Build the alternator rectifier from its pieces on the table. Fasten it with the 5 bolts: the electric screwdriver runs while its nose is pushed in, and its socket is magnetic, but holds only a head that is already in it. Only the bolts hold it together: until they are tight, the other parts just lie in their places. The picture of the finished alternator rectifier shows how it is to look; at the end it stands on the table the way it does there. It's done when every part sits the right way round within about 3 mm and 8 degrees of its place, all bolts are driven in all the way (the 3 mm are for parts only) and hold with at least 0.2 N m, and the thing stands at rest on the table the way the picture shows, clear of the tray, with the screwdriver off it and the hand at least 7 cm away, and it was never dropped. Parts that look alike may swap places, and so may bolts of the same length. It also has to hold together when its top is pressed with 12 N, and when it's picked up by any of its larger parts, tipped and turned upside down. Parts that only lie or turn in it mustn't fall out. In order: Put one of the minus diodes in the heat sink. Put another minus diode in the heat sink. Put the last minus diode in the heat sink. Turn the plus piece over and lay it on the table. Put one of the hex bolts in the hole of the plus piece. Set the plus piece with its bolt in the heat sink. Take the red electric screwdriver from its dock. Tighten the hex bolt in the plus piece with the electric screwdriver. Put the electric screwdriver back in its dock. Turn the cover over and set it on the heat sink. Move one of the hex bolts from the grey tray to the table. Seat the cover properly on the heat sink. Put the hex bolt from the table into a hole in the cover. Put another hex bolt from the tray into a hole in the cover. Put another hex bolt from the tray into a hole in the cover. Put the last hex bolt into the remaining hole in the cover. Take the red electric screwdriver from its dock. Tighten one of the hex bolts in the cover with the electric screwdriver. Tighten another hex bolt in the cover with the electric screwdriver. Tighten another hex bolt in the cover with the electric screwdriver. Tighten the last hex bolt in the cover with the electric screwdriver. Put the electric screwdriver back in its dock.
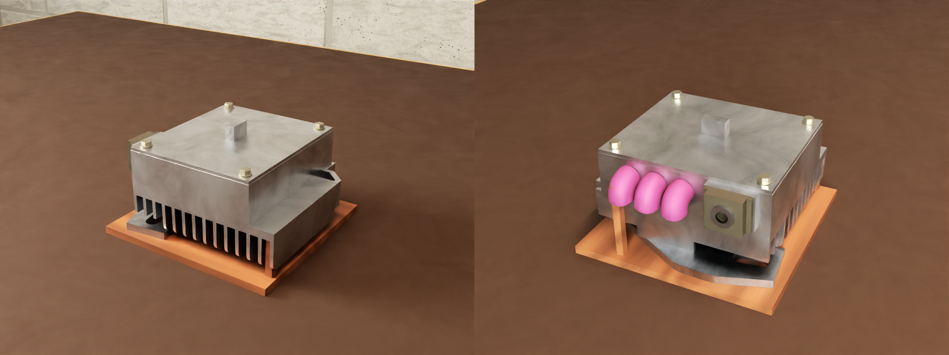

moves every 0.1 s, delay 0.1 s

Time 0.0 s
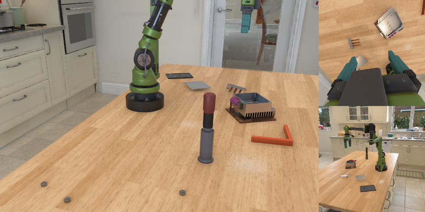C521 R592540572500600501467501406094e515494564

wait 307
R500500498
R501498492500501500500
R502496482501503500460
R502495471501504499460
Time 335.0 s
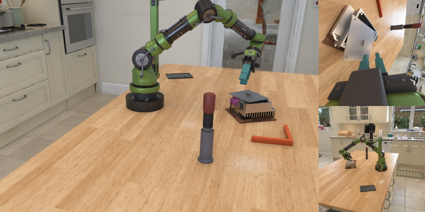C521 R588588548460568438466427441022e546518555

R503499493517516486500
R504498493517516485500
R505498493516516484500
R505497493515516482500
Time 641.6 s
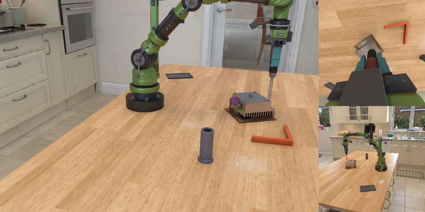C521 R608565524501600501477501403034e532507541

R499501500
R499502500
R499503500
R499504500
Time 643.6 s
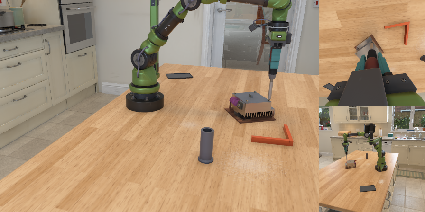C521 R608567524502600501477501403034e531507541

hold
R499507500
hold
hold
R499508500
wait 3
R498509500
hold
R499510500
hold
R500499500500500500500
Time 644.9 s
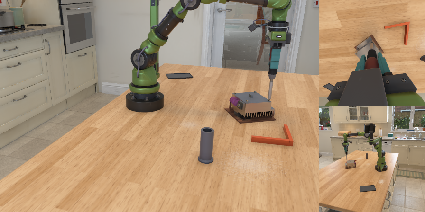C521 R608567524502600500476501403034e531507541

hold
hold
hold
hold
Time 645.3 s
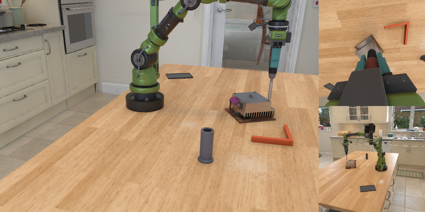C521 R608566524502600500476501403034e531507541

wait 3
R500501500
R500500500
R500499500
R500498500
hold
hold
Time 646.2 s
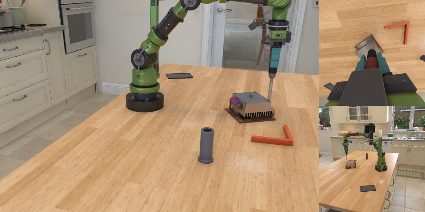C521 R607566524502600501476501403034e530507541

hold
hold
hold
hold
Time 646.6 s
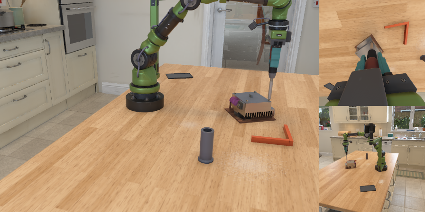C521 R608566524502600500476501403034e530507541

hold
hold
hold
hold
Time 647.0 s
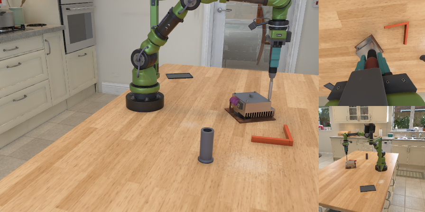C521 R608566524502600500477501403034e530507541

hold
hold
hold
hold
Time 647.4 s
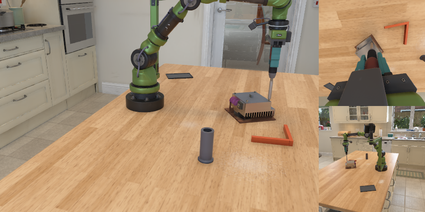C521 R608565524502600500476501403034e530507541

hold
hold
R501498500
R501497500500500501500
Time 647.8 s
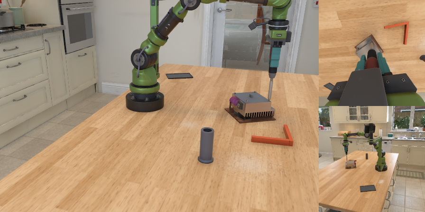C521 R608565524502600500476501403034e530507541

R501497501
R501498501
R501498500
hold
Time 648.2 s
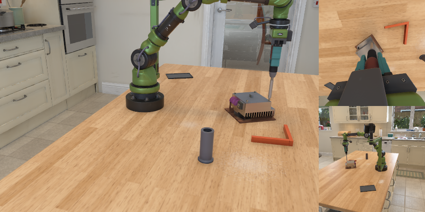C521 R608565525501600501477501403034e532507541

R500499500500500501500
hold
hold
hold
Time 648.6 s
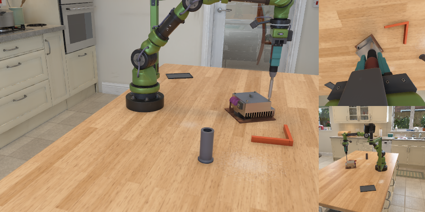C521 R608565525500600501476501403034e532508541

hold
R500500500
R500501499
R500502499
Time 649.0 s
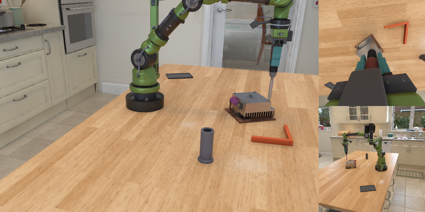C521 R608565524500600501477501403034e532508541

hold
R499500501
R499500501
hold
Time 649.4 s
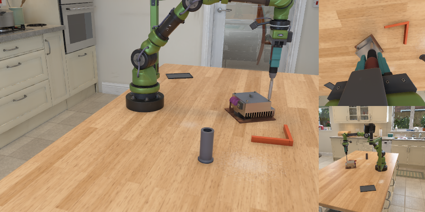C521 R608566525500600501477501403034e532508541

hold
hold
hold
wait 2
R500501500
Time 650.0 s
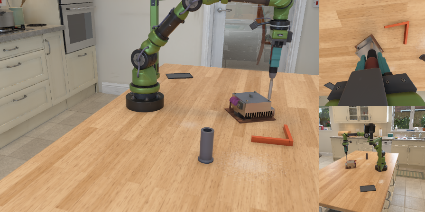C521 R608566525500600501477501403034e532508541

R500503500
R499504500
hold
hold
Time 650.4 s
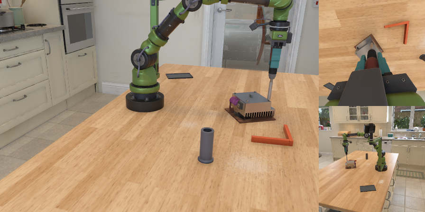C521 R608566524500600500476500403034e532508541

R501502500
R501503500
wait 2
R500502500
hold
R500503500
hold
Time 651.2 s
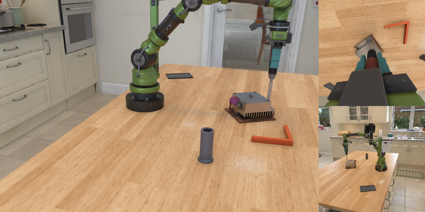C521 R608567524500600500476500403034e532508541

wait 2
R500503500500500500500
R500504500500500501500
hold
R499505500500500501500
R499505500
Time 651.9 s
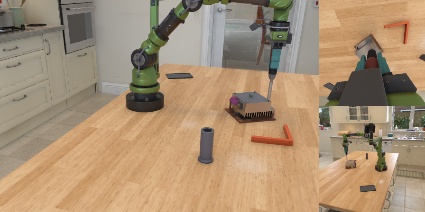C521 R608567524500600500476500403034e532508541

R499505500
R499505500
R499506500
hold
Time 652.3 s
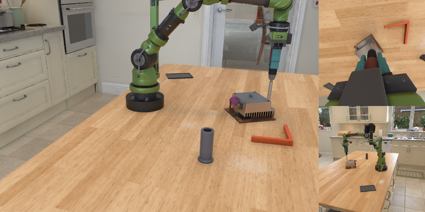C521 R608567524500600500476500403034e532508541

hold
R499505500
hold
R499506500
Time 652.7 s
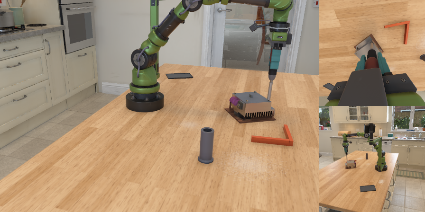C521 R608567524500600500476500403034e532508541

hold
hold
hold
hold
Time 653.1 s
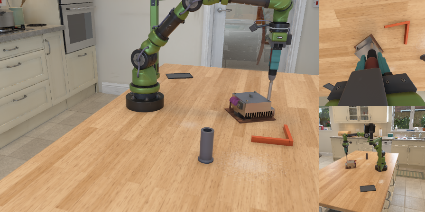C521 R608568524500600500476500403034e532508541

hold
R499505500
hold
R499506500501500500500
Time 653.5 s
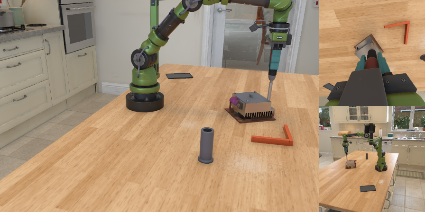C521 R608568524500600500476500403034e532508541

hold
hold
hold
hold
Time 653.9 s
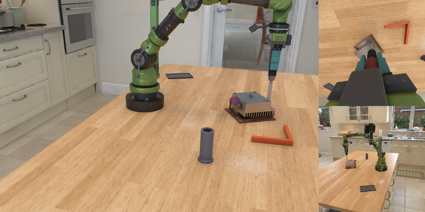C521 R608568524500600501476501403034e532508541

R500504501500500501500
R500505500
hold
R500504500
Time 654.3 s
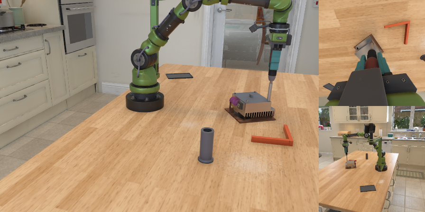C521 R608568524500600500476500403034e532508541

R500503500
hold
hold
R499503500
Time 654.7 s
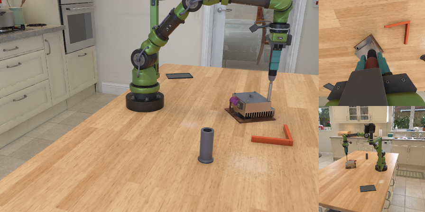C521 R608568524500600500476500403034e532508541

hold
R500499500
hold
hold
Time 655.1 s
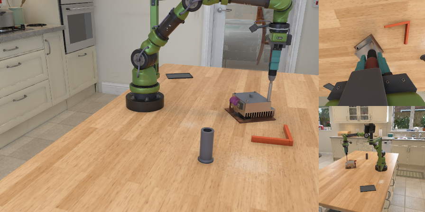C521 R608568524500600500476500403034e532508541

hold
hold
hold
R500501500
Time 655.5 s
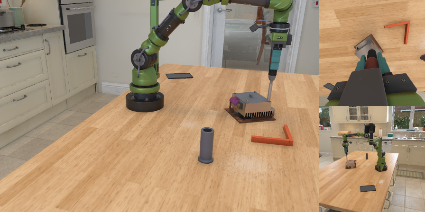C521 R608568524499600501476500403034e532508541

hold
R500502500
R499503500
R499504500
R500504500
R500504500
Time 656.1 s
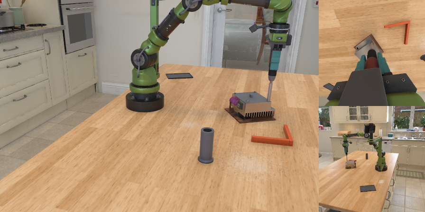C521 R608568524500600500476500403034e532508541

R500505500
hold
hold
hold
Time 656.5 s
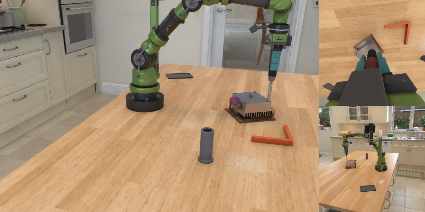C521 R608569524500600501477500403034e532508541

R500504500
hold
hold
hold
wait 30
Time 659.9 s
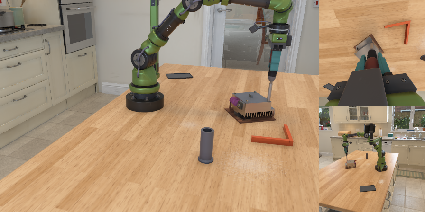C521 R608569524500600500476500403034e532508541

hold
hold
hold
hold
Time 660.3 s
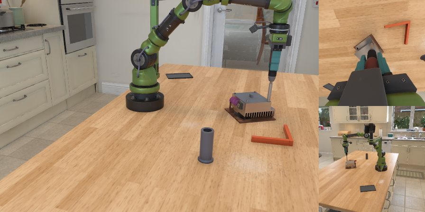C521 R608569524500600500476500403034e532508541

hold
R500501500
R499498500
R499492500
R498486499
R491482498
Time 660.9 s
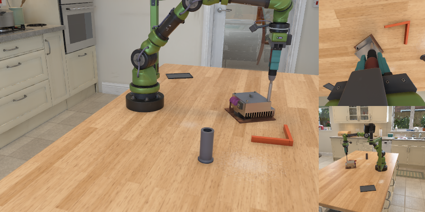C521 R608568524500600500476500403034e532508541

R484486495
R476492491
R469496489
R466498488
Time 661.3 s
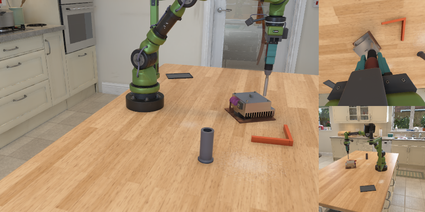C521 R601562522499600501476500403034e526503541

R468499488
R474499491
R482499494
R490499497
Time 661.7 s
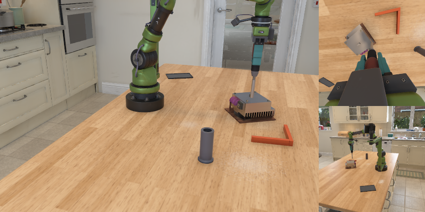C521 R588562518500600501476501403034e515497543

hold
hold
hold
hold
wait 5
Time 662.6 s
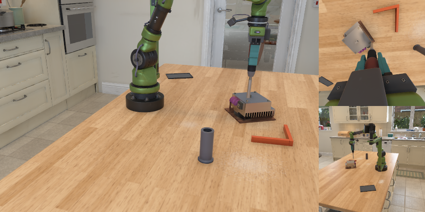C521 R585562517499600501476500403034e513496544

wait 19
R500499501
R500500503
R501501506
R501503508
R501505507
R500505504
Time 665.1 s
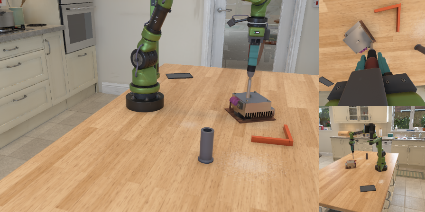C521 R586563519499600501476500403034e513496544

R500503501
R500501500
hold
hold
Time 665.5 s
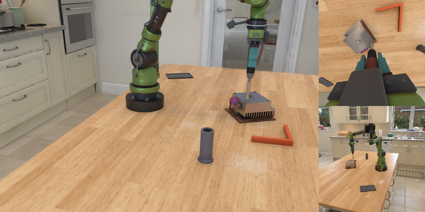C521 R586565520499600501476500403034e513496545

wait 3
R500500500
R500502500
R500502500
R500502499
hold
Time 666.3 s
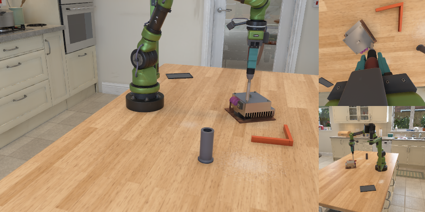C521 R586565520499600501476500403034e513496545

R500501499
R500502499
R500502500
R500502500
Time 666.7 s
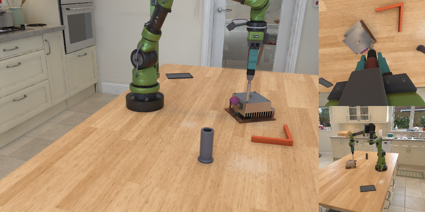C521 R586566520499600501476501403034e513496544

R500504500
hold
R499504500
hold
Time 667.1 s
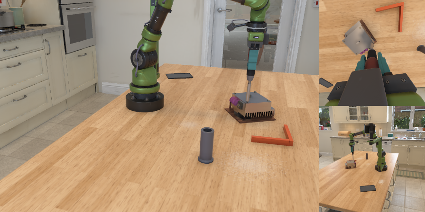C521 R586567520499600501476501403034e514496544

R500504500
hold
R500504499
hold
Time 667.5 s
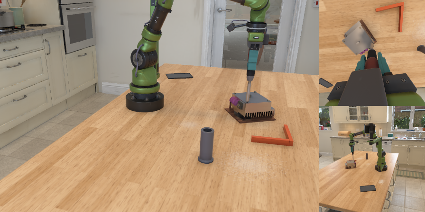C521 R586567520499600501476501403034e514496544

R500504499
R500504500
R500504500
hold
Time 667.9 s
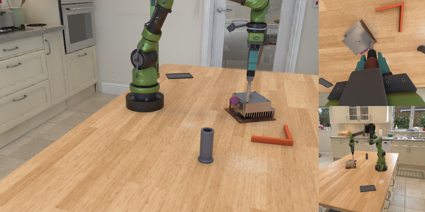C521 R586567520499600501476501403034e514496544

R500505500
hold
hold
R500504500
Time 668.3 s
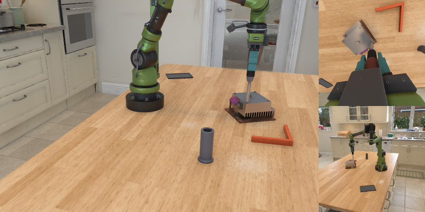C521 R586568520499600501476501403034e514496544

R500505500
hold
hold
hold
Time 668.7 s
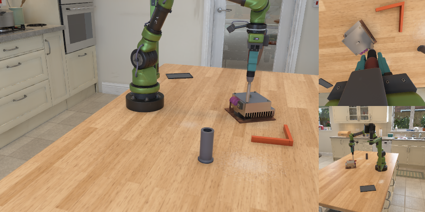C521 R586568520499600501476501403034e514496544

hold
R500505500
hold
R500505499
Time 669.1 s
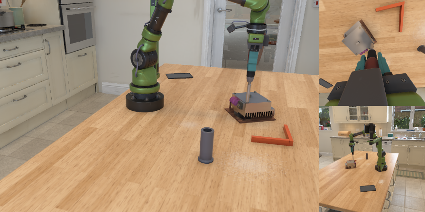C521 R586568520499600501476501403034e514496544

hold
hold
hold
hold
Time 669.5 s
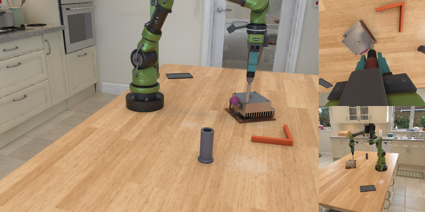C521 R586568520499600501476501403034e514496544

R500505500
hold
hold
hold
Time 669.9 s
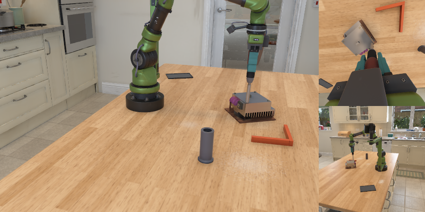C521 R586569520499600501476501403034e514496544

hold
hold
hold
hold
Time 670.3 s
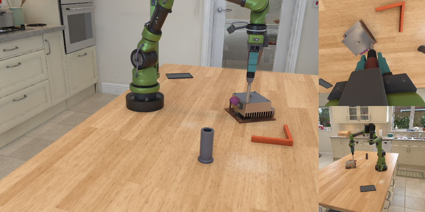C521 R586569520499600501476501403034e514496544

hold
hold
hold
hold
